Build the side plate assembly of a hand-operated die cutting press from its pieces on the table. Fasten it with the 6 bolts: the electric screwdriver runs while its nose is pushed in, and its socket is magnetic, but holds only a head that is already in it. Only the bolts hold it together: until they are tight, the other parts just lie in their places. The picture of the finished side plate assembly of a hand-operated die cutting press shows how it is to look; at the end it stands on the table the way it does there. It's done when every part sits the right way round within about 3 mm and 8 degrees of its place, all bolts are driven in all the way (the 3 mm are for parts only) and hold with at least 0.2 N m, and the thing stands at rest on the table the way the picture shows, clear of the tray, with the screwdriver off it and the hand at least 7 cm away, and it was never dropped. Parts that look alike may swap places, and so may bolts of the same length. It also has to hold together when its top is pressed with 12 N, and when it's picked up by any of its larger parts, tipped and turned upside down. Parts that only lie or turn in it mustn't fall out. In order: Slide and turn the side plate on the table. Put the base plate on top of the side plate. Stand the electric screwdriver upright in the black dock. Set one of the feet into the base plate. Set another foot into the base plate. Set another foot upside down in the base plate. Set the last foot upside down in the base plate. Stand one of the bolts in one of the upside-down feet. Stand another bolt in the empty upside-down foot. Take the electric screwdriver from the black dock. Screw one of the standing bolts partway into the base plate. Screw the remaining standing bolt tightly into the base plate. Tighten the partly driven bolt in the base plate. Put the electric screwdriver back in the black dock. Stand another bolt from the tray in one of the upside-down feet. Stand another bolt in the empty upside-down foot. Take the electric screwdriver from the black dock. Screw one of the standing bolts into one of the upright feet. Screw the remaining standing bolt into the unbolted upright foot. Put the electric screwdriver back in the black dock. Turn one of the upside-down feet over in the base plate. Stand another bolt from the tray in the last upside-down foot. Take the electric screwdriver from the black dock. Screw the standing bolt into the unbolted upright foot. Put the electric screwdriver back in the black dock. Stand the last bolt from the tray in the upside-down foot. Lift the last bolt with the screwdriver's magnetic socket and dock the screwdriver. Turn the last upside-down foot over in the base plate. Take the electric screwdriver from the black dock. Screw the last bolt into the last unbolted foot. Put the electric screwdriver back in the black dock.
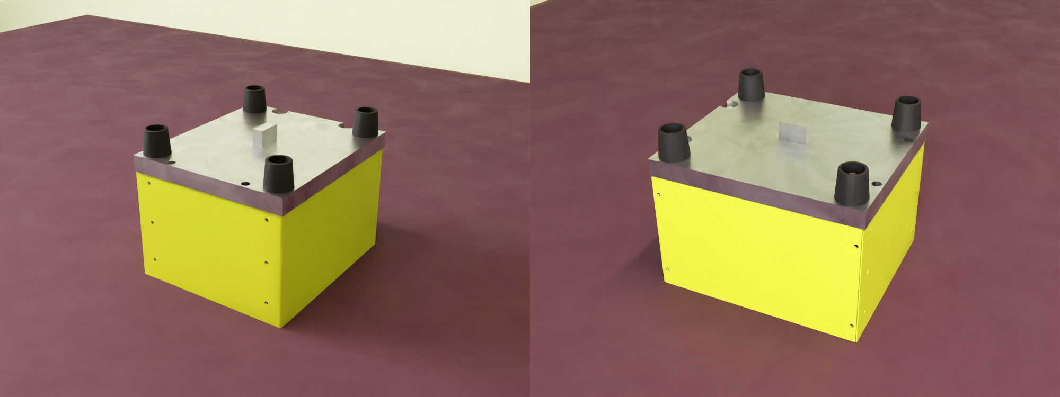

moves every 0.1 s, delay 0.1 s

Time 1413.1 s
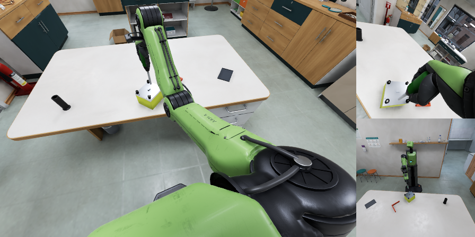C556 R462593392501600500449501586028t514525624i524568625m505567625r489543555e501588321 E478556

R499501498
R494511496500498500500
R489519493500496500500
R488523491500495500500
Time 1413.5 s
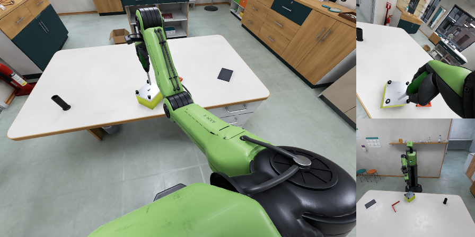C556 R461595391501600500448501585028t514525624i524568625m505567625r489543555e501590320 E478556

R491520493500496500500
R495511495
hold
hold
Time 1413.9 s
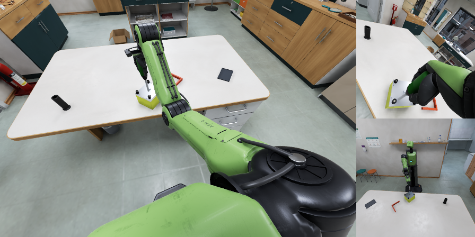C556 R457603388501600499443501582028t514525624i524568625m505567625r489543555e500595316 E478556

R500498500
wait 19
Rm500487495
hold
R500500498
R500504496501499500500
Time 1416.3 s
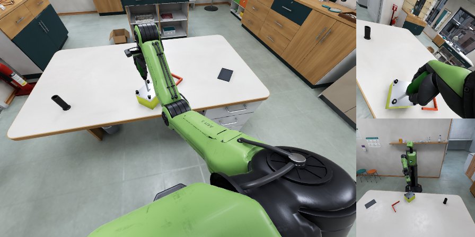C556 R457603388501600499443501582028t514525624i524568625m505567625r489543555e500595316 E478556

R500509495
R499512494500499500500
R499511495
R500507497
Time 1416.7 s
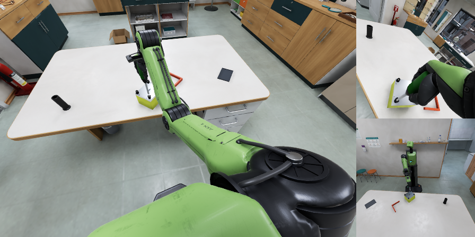C556 R457608386501600500442501581028t514525624i524568625m505567625r489543555e500598314 E478556

R500504499
Rt505531488
hold
hold
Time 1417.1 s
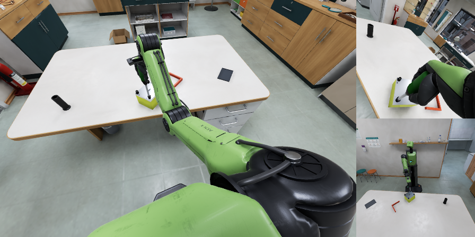C556 R457610386501600500442501581028t515525624i524568625m505567625r489543555e500599313 E478556

hold
Rt503531488
hold
R500498500501500500500
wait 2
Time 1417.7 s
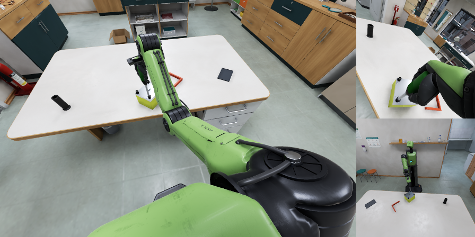C556 R457610386501600500442500581028t516525624i524568626m505567625r489543555e500600313 E478556

hold
hold
Rt502531489
hold
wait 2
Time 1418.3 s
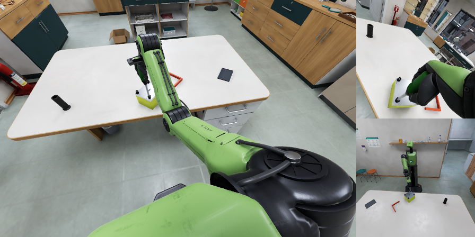C556 R457610386501600500442500581028t515525624i524568625m505567625r489543555e500600313 E478556

hold
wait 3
R501499499
R502500499
R502501499
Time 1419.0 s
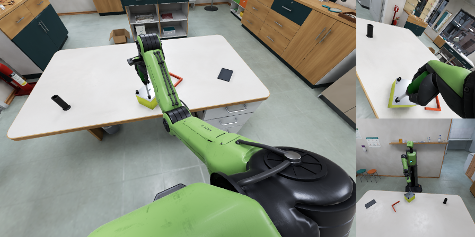C556 R457610386501600500442500581028t514525624i524568625m505567625r489543555e500600313 E478556

R500501499
R500501500
R500502500
R501502499
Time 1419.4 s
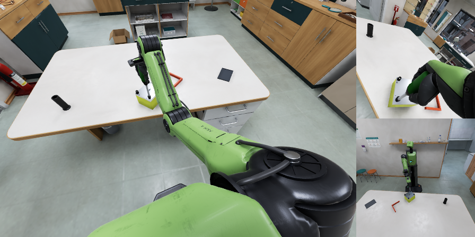C556 R457611386501600501442500581028t514525624i524568625m505567625r489543555e501600313 E478556

R501504499
R501506500
R501507500
R501507500
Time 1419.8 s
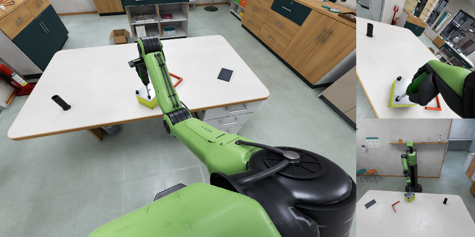C556 R457611386501600501442499581028t514525624i524568625m505567625r489543555e501601313 E478556

hold
R501503500
R501500500
R501500501
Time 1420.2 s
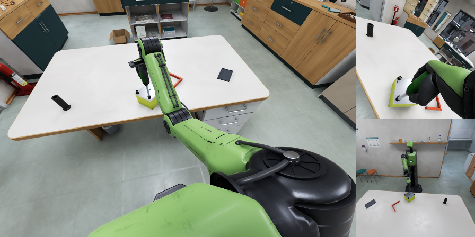C556 R457611386501600501442500581028t513525624i524567625m505568625r489543555e501601313 E478556

R501501501t505531488
hold
hold
hold
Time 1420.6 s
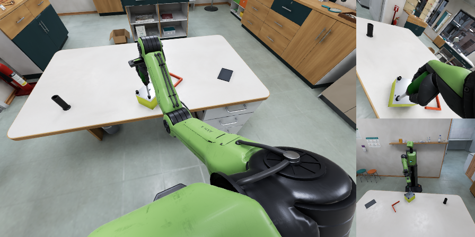C556 R458611386501600501442500581028t514525624i524567625m505568625r489543555e501601313 E478556

Rt505531489
hold
hold
hold
hold
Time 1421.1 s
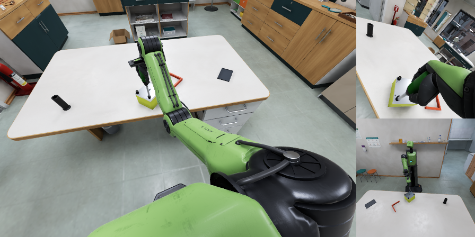C556 R458611386501600501442500581028t514525624i524567625m505567625r489543555e501601313 E478556

hold
hold
hold
hold
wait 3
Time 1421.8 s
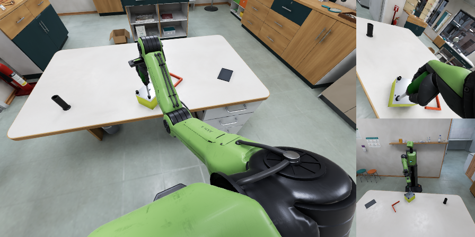C556 R458611386501600501442500581028t514525624i524567625m505567625r489543555e501601313 E478556

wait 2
R500501500
R500499500
R500496500
R499496501
R498497502i497482494
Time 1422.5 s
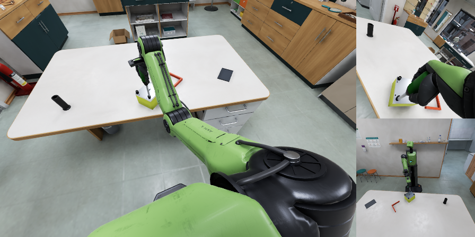C556 R458611386501600500442500581028t514525624i524567625m505567625r489543555e501601313 E478556

hold
hold
hold
R500500500
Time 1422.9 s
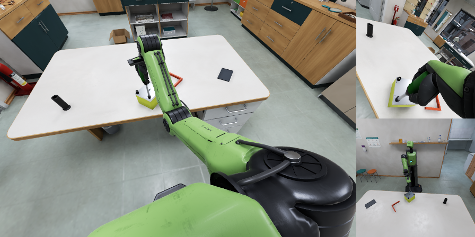C556 R457610386501600500442500581028t515525624i523568625m505567625r489543555e500600313 E478556

R500501500
R501502500
R501503500
R500505500
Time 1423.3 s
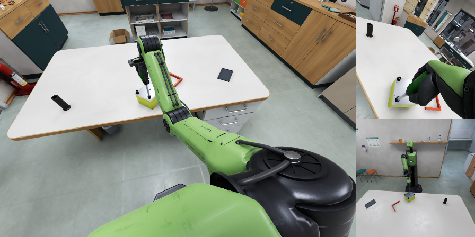C556 R457611387501600501442500581028t515525624i523568625m505567625r489543555e501600313 E478556

R500507500
R501508500
R501508500
R501506500
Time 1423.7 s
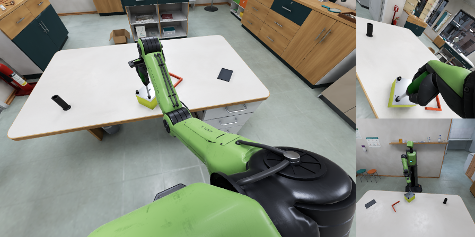C556 R457612387501600501442500581028t514525624i523567625m505567625r489543555e501601313 E478556

R501502500
R501500500
R501501501
hold
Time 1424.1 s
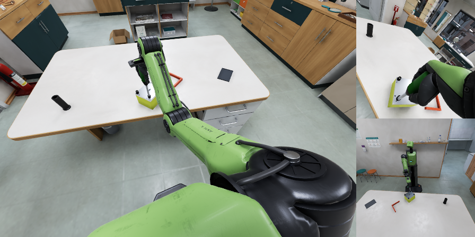C556 R457611387501600501442500581028t515525624i523568625m505567625r489543555e501601313 E478556

hold
hold
hold
hold
hold
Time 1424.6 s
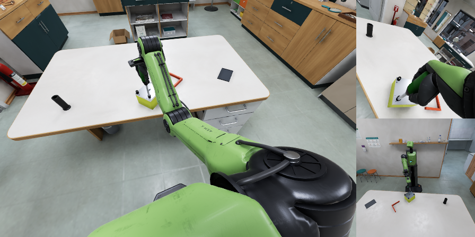C556 R457611387501600501442500581028t515525624i523568625m505567625r489543555e501601313 E478556

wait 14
Rt503531489
hold
R501500500
R501497500
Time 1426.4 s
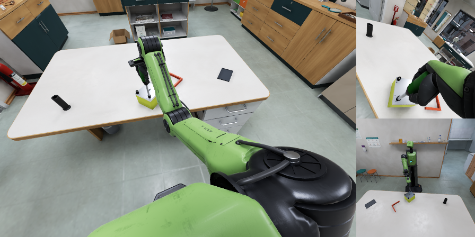C556 R457611387501600501442500581028t515525624i523568625m505567625r489543555e501601313 E478556

R500496502m501487495
R499497504
hold
hold
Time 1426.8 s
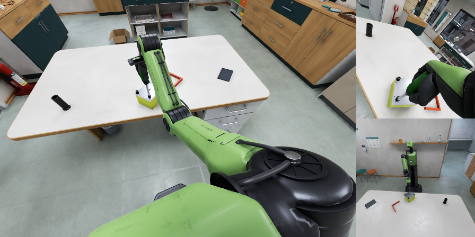C556 R457610387501600500442500581028t514525624i523567625m506567625r489543555e501600313 E478556

hold
R501499500500500500500
R501500500
R500502499
R500502499
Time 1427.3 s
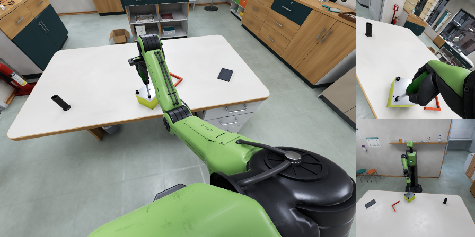C556 R458611387501600501442500581028t514525624i523567625m506567625r489543555e501599314 E478556

R500503499i498483495
R500506500
R500509501
hold
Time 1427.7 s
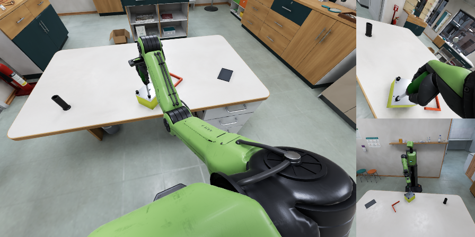C556 R457611388501600501442500581028t514525624i524567625m506567625r489543555e501600314 E478556

R500506500
R500503500t505531489
R501500500
R501499500
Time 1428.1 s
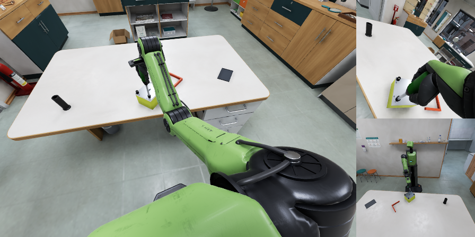C556 R457612388501600501442500581028t514525624i524567625m507568625r489543555e501600313 E478556

hold
hold
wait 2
R500500500
R500499500
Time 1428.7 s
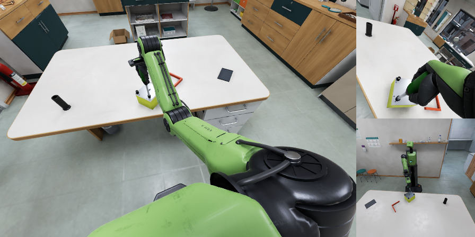C556 R457611388501600501442500581028t515525624i524567625m507567625r489543555e501600313 E478556

R500498500
R500495501
R500492501
R501489500t504532489
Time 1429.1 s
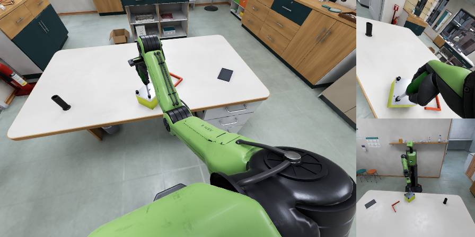C556 R457611388501600500442501581028t515525624i524568625m507567625r489543555e501600313 E478556

R501489499
R500488499
R500488500499500500500
R500487501i497482494
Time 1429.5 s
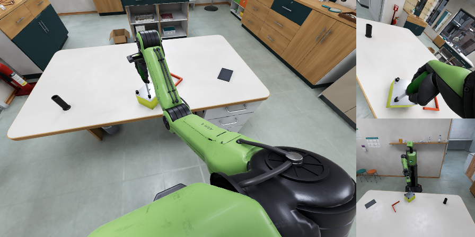C556 R457607388501600500442500581028t515525624i524568626m507568625r489543555e500598315 E478556

R500489501500500500500
R500492501
R500495501
Rt505531488
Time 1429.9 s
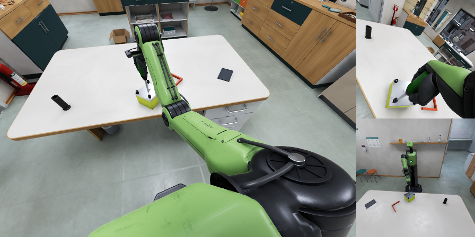C556 R457603388502600500442501582028t515525624i524568626m507568625r489543555e500595316 E478556

hold
hold
hold
Rt503531489m499487495
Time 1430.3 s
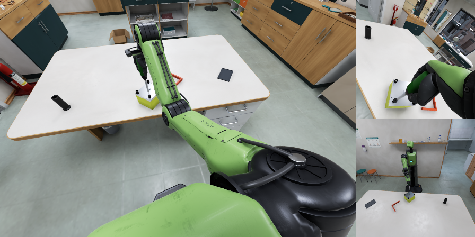C556 R457603388502600500442501582028t517525624i524568626m507567625r489543555e500595316 E478556

hold
hold
hold
Rt502531489
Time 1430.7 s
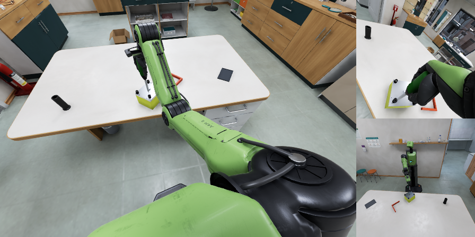C556 R457603388502600500442501582028t517525624i524568626m506567625r489543555e500595316 E478556

hold
hold
hold
hold
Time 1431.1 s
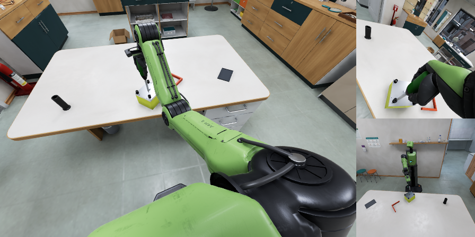C556 R457603388502600500442501582028t516525624i524568626m506567625r489543555e500595316 E478556

hold
hold
hold
hold
Rt502531489
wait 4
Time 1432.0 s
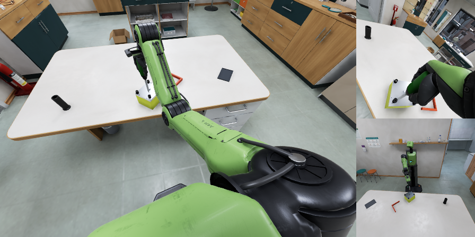C556 R457603388502600500442501582028t515525624i524568626m506567625r489543555e500595316 E478556

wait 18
R502496500500501500500
R507491501500503500500
R512486502500504501500
R515485502500505500500
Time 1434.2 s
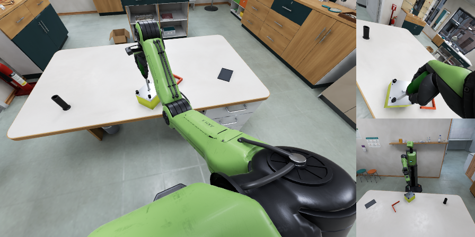C556 R459601389502600500444501583028t515525624i524568626m506567625r489543555e500594317 E478556

R513488502500504500500
R508493501
hold
Ri498483495
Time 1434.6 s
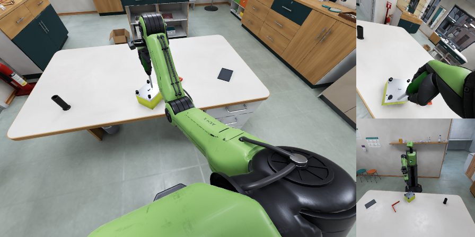C556 R464597390501600500448501586028t515525624i524568626m506567625r489543555e502593319 E478556

hold
hold
R498498499 B505500506
R491498497500498501500 B514500517
